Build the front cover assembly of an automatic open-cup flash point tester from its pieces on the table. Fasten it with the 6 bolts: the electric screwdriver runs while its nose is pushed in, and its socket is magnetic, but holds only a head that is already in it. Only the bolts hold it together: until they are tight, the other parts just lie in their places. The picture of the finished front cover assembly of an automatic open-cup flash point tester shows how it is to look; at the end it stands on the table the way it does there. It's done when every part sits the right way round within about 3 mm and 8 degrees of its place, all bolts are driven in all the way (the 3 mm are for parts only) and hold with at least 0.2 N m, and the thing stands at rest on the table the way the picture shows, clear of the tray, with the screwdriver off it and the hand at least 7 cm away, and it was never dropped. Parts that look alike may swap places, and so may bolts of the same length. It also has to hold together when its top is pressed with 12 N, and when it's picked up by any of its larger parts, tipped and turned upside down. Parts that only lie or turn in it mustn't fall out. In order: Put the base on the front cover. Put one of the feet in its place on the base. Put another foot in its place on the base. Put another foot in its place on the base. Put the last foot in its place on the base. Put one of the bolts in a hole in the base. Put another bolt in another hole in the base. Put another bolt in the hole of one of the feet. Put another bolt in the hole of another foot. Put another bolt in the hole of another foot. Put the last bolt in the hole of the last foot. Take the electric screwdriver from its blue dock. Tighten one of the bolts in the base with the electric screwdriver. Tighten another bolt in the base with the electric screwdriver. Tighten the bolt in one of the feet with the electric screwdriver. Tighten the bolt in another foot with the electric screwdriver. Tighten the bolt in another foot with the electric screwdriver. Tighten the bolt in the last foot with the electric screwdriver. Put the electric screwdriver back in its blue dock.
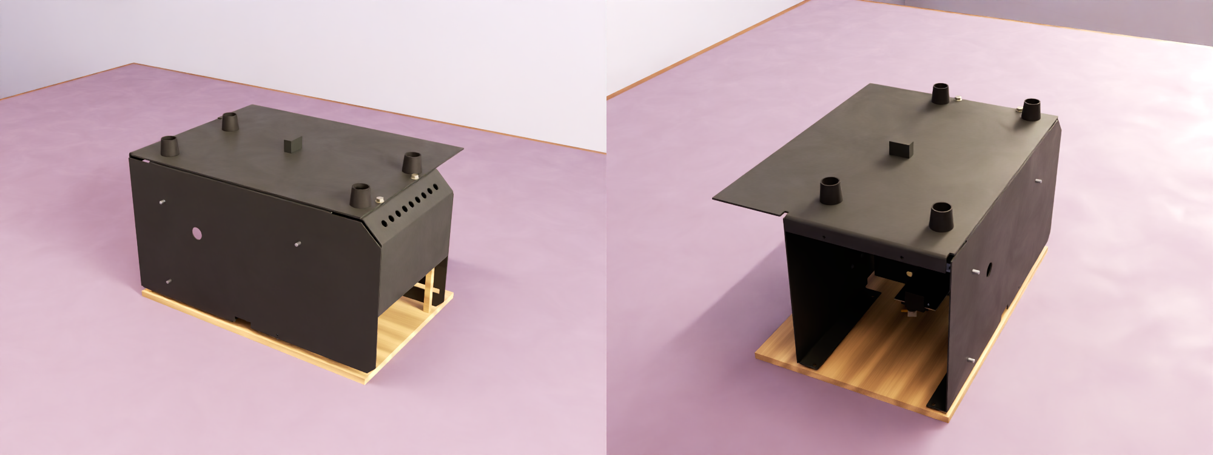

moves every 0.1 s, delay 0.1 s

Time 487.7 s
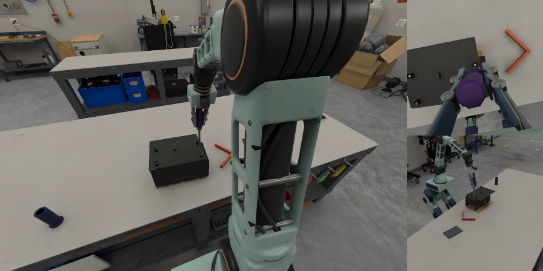C540 R495600390491597524595501531027e515507291

R499502500
R500503500
hold
R500502500
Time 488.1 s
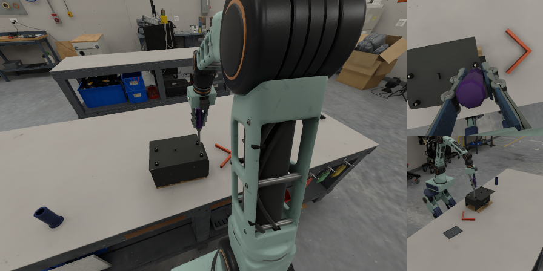C540 R495601391491597524595501531027e515507291

R500502500
R500502499
R500499500
R500499500
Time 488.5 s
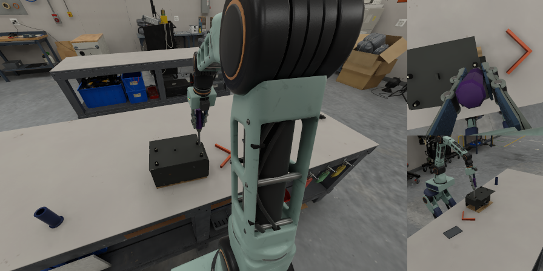C540 R495602391491596525595501531027e515507291

hold
hold
hold
hold
